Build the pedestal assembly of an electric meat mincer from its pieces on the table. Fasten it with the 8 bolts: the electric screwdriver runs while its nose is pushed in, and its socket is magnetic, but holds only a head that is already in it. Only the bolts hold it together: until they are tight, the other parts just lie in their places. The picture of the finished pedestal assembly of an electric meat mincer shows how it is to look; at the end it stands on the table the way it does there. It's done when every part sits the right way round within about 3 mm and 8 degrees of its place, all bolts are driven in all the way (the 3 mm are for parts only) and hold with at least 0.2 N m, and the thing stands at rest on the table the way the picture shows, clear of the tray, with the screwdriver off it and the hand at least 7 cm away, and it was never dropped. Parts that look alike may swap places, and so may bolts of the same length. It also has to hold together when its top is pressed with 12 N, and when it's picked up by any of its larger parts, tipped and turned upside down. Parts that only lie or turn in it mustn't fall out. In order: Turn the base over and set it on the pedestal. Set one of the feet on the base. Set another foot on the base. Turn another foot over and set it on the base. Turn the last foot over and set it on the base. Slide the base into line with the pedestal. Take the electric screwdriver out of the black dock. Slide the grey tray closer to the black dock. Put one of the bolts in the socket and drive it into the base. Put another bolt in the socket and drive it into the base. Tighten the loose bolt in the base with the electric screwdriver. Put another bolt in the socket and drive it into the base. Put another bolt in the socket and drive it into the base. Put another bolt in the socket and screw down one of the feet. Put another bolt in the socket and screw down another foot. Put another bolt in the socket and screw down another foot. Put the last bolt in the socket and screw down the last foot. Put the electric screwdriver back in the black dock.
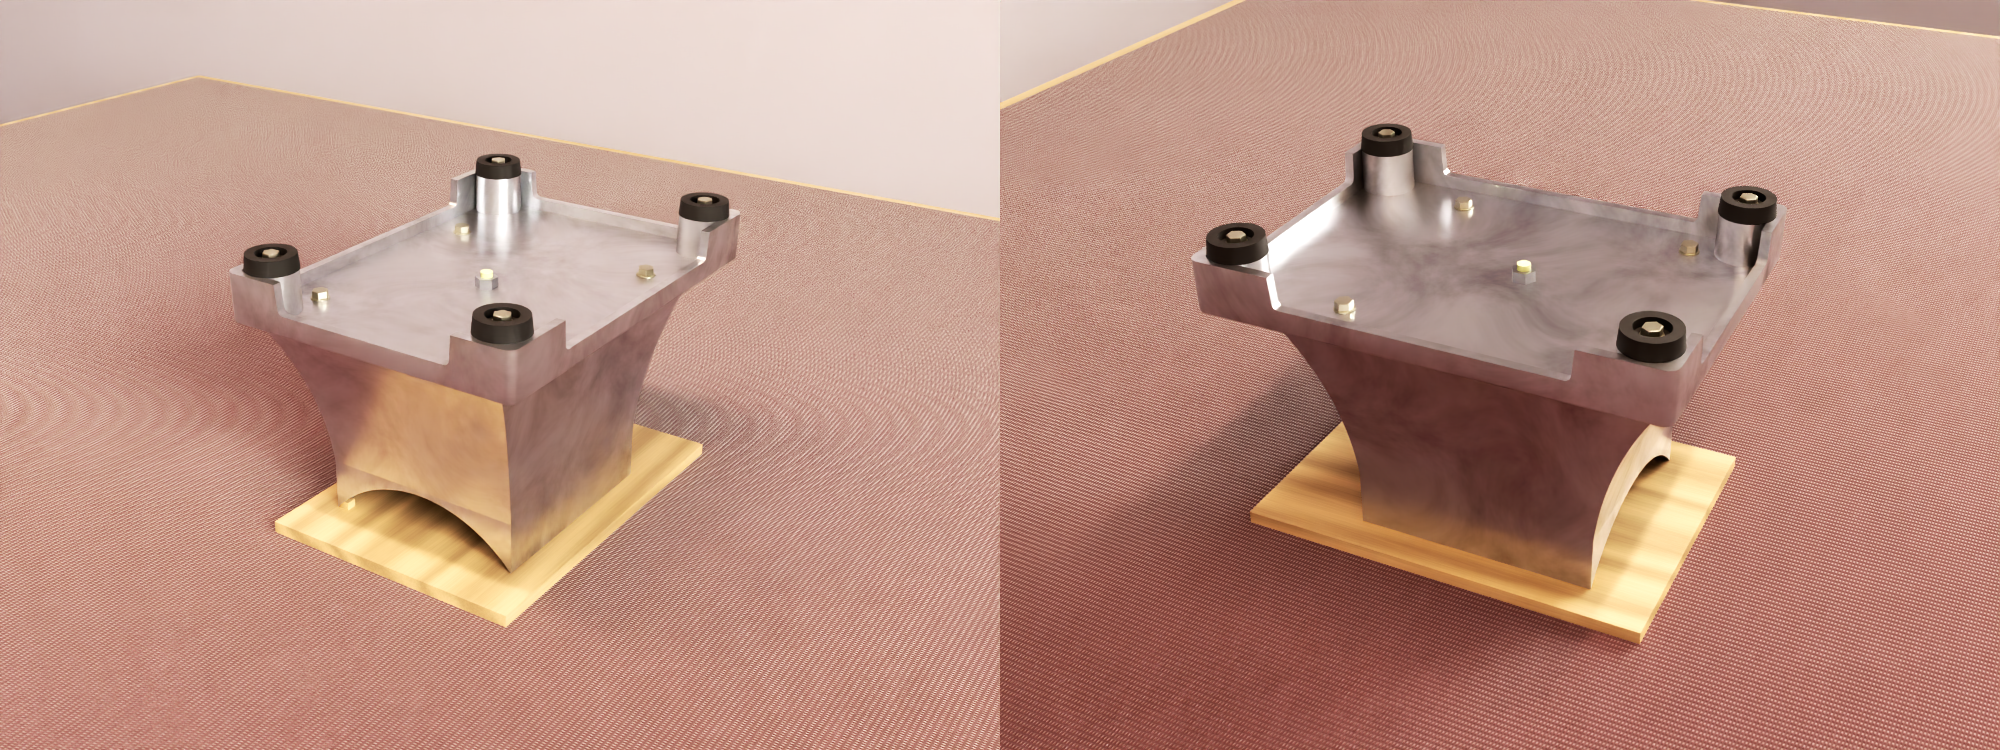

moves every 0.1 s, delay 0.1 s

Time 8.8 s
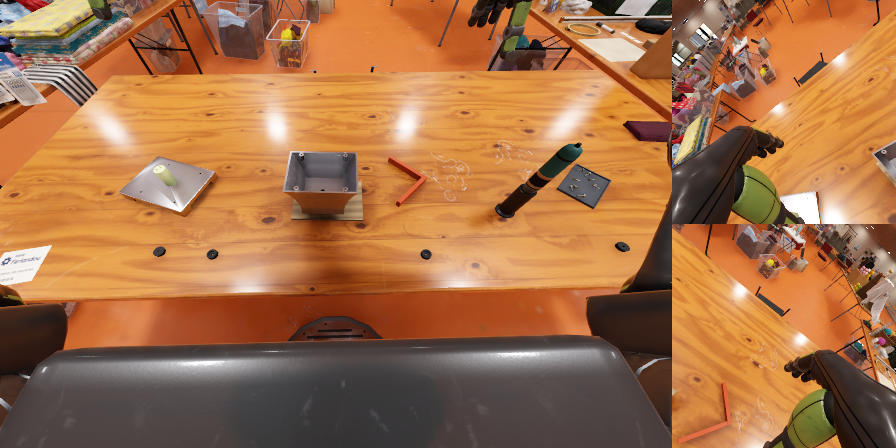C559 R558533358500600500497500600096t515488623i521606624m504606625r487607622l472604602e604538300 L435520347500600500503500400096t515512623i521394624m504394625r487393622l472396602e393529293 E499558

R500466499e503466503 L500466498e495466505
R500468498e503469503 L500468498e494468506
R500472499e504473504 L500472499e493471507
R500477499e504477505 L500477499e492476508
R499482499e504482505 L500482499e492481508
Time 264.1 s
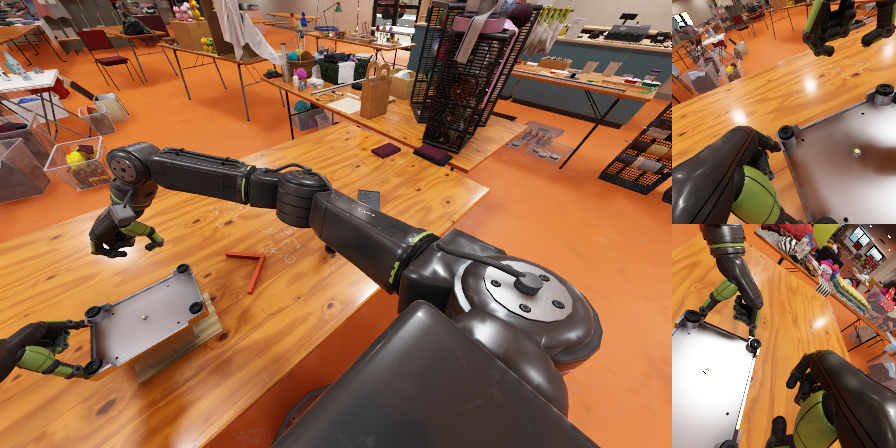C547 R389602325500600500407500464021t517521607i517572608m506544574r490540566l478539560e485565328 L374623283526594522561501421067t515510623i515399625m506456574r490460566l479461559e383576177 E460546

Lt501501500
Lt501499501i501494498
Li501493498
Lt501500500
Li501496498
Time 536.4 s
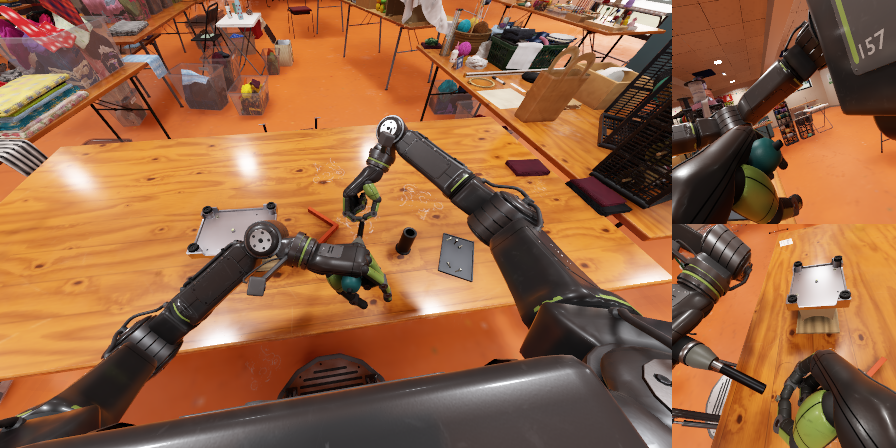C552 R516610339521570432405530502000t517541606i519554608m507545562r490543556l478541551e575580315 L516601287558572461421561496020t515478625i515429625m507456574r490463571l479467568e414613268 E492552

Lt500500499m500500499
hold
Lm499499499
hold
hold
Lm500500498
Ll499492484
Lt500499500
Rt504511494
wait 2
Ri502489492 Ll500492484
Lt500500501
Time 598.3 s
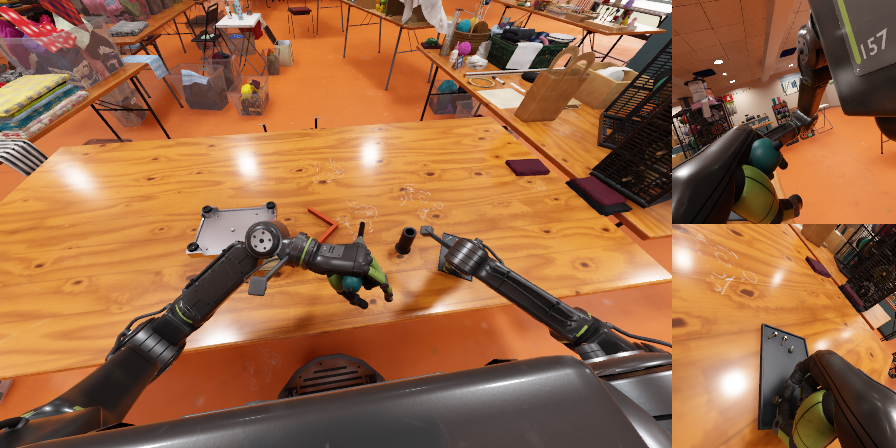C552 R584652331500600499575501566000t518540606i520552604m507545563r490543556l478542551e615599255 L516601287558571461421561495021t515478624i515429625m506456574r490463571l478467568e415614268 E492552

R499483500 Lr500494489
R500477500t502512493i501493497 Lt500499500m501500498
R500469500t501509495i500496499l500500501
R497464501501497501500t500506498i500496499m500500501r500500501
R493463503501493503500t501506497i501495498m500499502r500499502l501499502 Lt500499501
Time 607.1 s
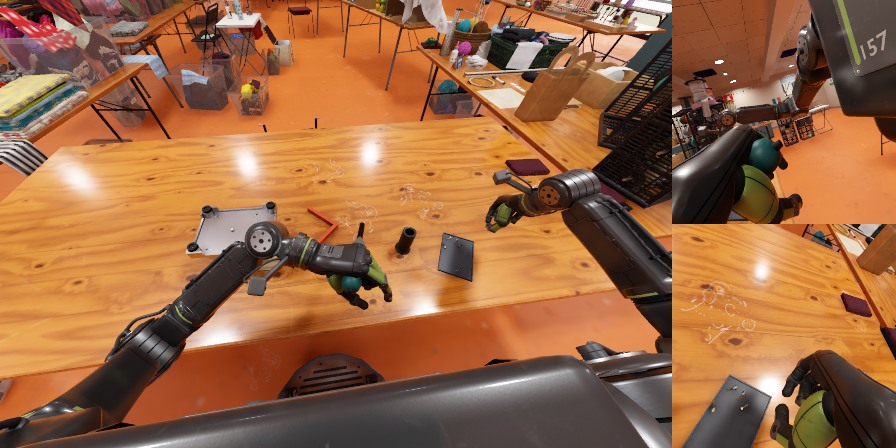C552 R605626348482598487539519590003t518534607i519560607m506544571r490539564l478540557e623585258 L516601287558571460421562495020t515477624i515429625m506456574r490463571l478467568e414614268 E492552

R500521496507486492500t500499500m500500502r500501501l500500502e500504485
R499521497507486492500m500500502 Ll499493484
R498518497506489494500
R498513497505492495500m500500501l500499500
R499506498503495497500 Lt499500500l500492484
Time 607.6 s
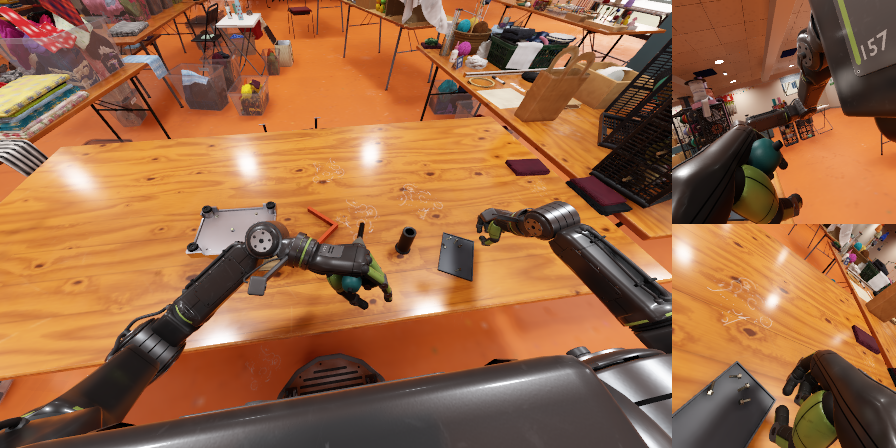C552 R605638347497600497516503599004t518533606i518561607m506543574r490540566l479540559e622588250 L516601287558571460421562495020t515477624i515429625m506456574r490463571l478467568e414614268 E492552

R499502498
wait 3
Lt500501500
hold
Lm501501498
Lt501500500
Ll500492483
Lm500500498
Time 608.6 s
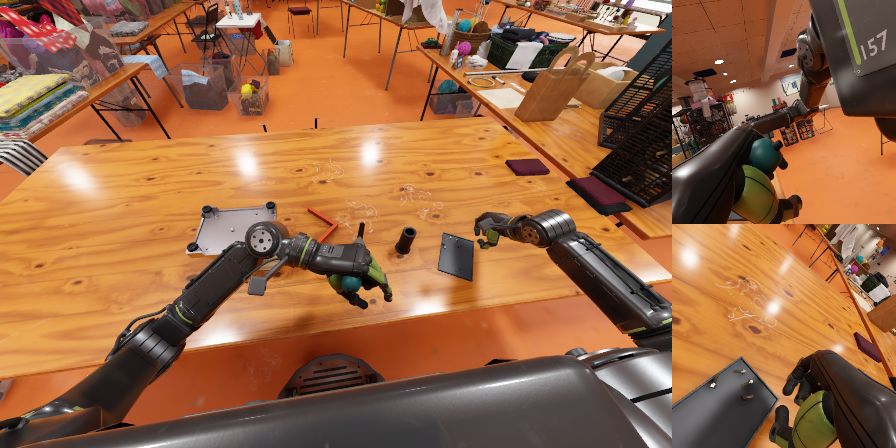C552 R605640347500600500512500599004t518533606i518561607m506543574r490540566l478539559e622588249 L516601287558571460421562495020t515478624i515429625m507457574r490463571l479467568e414614268 E492552

Lt500499500
Lr500495488
hold
hold
Lm499499498
hold
Lr500494489
hold
hold
hold
Lr499495489
hold
Lm500500498
Ll500492484
Lt499499500
Lm501500498
hold
hold
hold
hold
Lm500500499
hold
Lt501500500m499500499
Lm499500498
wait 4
R498500500
R495505500 Lt500501499r499494489
R491510500 Ll499493484
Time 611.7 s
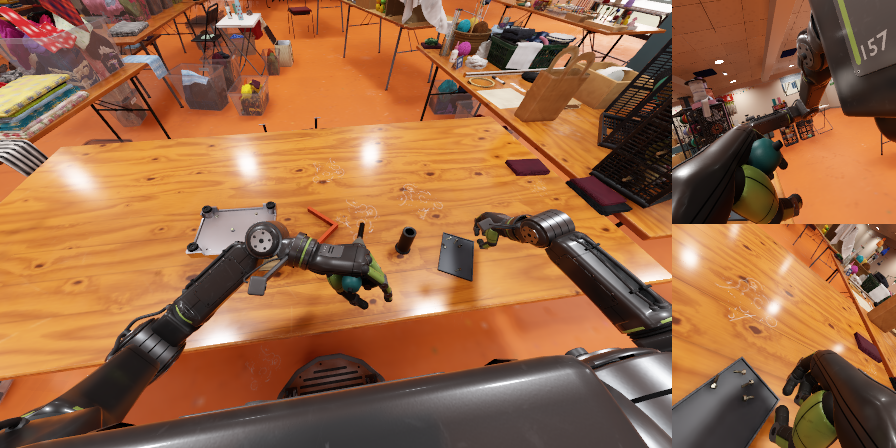C552 R605641347500600500512500599004t518533606i518561607m506543574r490540566l478539559e622589249 L516601287558571460421562495020t515477624i515429625m506456574r491463571l479467568e414614268 E492552

R487515500 Lm500499498
R485518501501499500500
R487517500 Lt499500501
R492514500 Lm501500498l500492484
R497511500 Lt500499501
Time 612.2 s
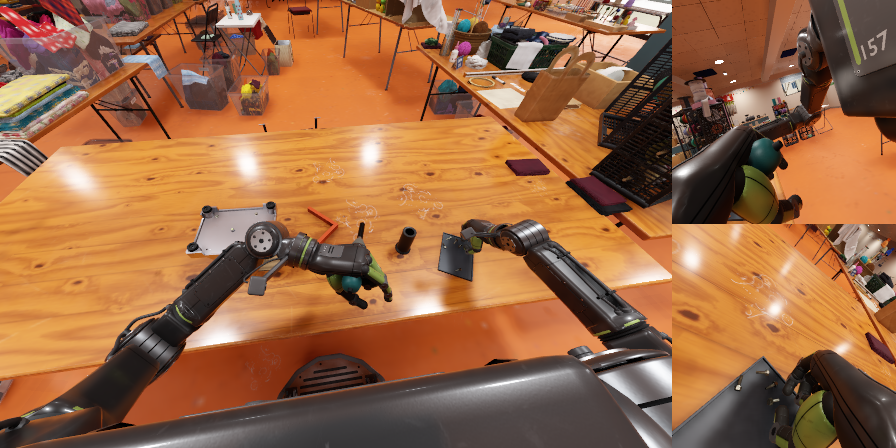C552 R599649348500600500511500599004t518533606i518561607m506543574r490540566l478539559e618595250 L516601287558571460421562495021t515479624i515429625m506456574r490463571l478467568e415614268 E492552

R498507500
R499503499
hold
Lt500499500m500500498
hold
Lm499500498l500492483
hold
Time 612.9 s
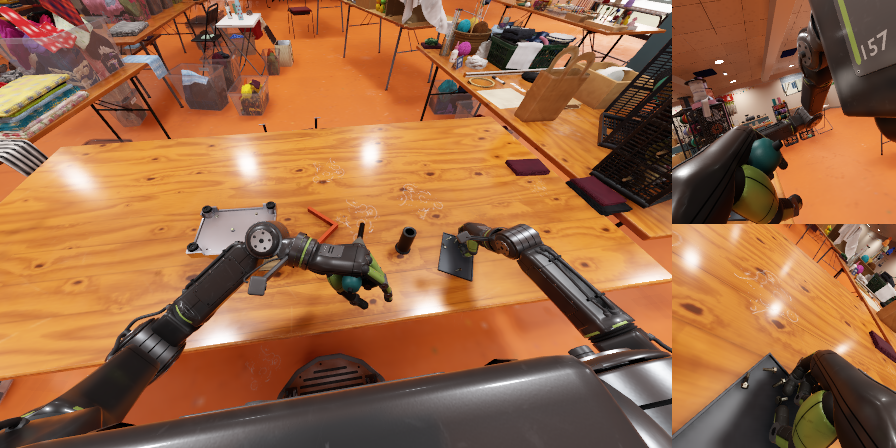C552 R599653348500600500511500599004t518533606i518561607m506543574r490540566l478539559e617597250 L516601287558571460421562495020t515478625i515429625m506456574r490463571l478467568e415614268 E492552

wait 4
Lt500499499
Lr500494489
hold
Lm501500499
hold
Ll500492484
hold
Lt500500501
hold
Lm499500498
Lt501500500
hold
Lr499495489
hold
hold
hold
Lt499500500
hold
hold
R499500499
R499502499 Lm501499498
R499503499
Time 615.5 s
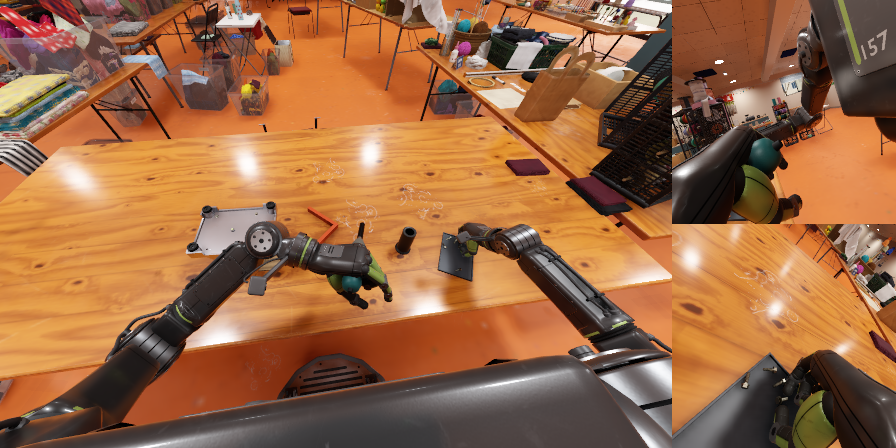C552 R599653348500600501511499599004t518533606i519561607m506543574r490540566l478539559e617597250 L516601287558571460421562495020t515478624i515429625m506456574r490463571l479467568e415614268 E492552

R499504499i499500501
hold
Rt500503501i500498502 Ll499493484
Rt500504499i500497499m500500499r500500499 Lt500499500
Rt501509496i501493497m500500497r500500497l501501498 Lm499500498
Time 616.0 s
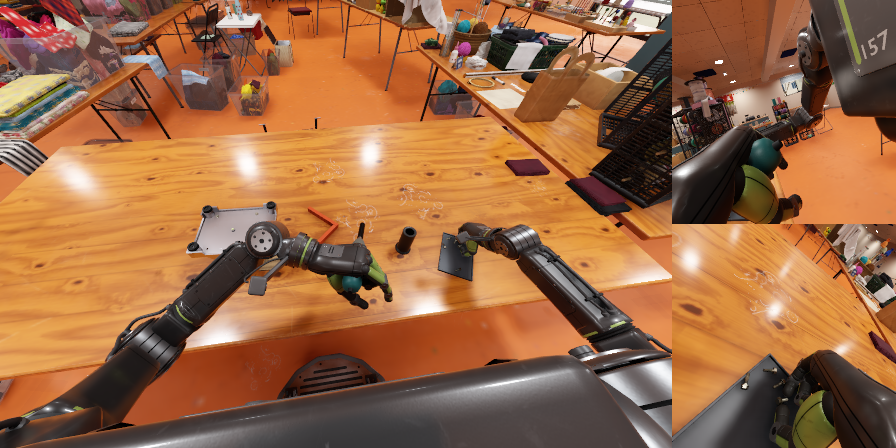C552 R599653348500600501511499599002t518534606i518560607m506543574r490540566l478539559e617598250 L516601287558571460421562495020t515478624i515429625m507456574r490463571l478467568e415614268 E492552

Rt501511494i502490495m500500497 Ll500492484
Rt501509496m500500497r500500497l501501497
Rm500500497r500500497
R499503498t501507497i501493498m500500497l500500498
Rt501508496i501492497m500500497r500500497l500500498
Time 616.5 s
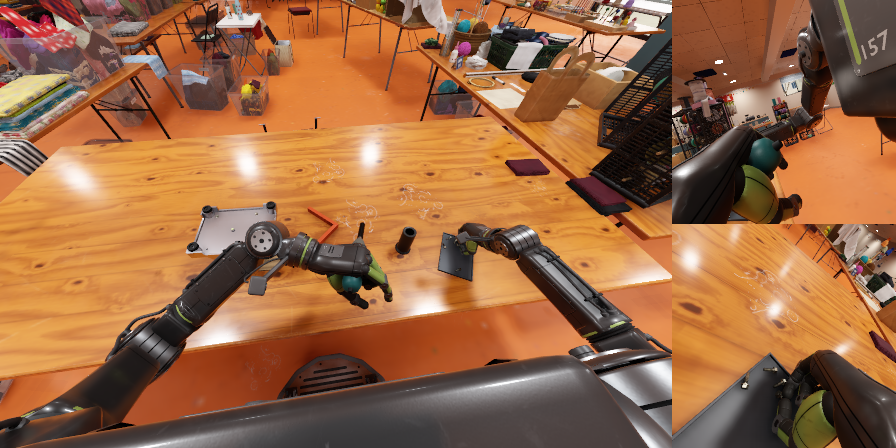C552 R599654348500600501511499599000t518540604i519555605m506543569r490540561l479540556e616598250 L516601287558571460421562495020t515478624i515429625m506456574r490463571l478467568e415614268 E492552

Rm500500497l500500498
Ri502492497m500500497r500501497l500501498
Rt501509496m500500497l500501498
Rm500501498r499501498l500501498 Ll501492483
Ri499491496m500501498r499501498 Ll500492484
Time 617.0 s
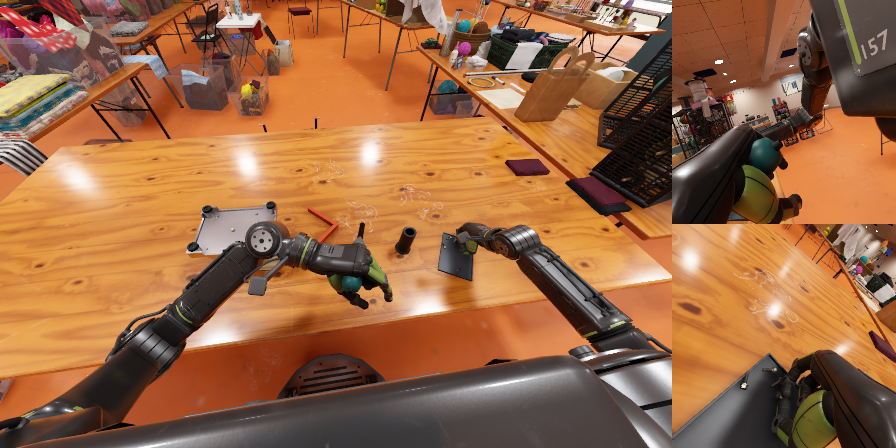C552 R599653349500600501511499599000t519541604i522555605m506544564r491541558l479541552e616598250 L516601287558571460421562495020t515478624i515429625m506456574r490463571l478467568e415614268 E492552

Rm500501499l500501499
Rr500501499 Lm501500498
Rr500501499
hold
Rr500501500e494508498
hold
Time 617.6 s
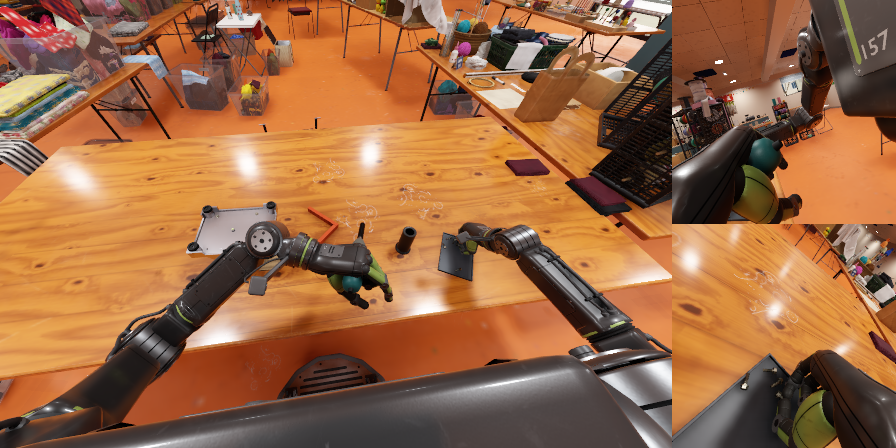C552 R599653349500600501511499599000t518541604i519555606m506545563r490543556l478542551e616598250 L517601287558571460421562495020t515477624i515429625m507456574r490463571l478467568e415614268 E492552

Lm500500498
R499504497498501499500
R498503497 Lt501500499m499500498
R499502497
R499501497498500500500
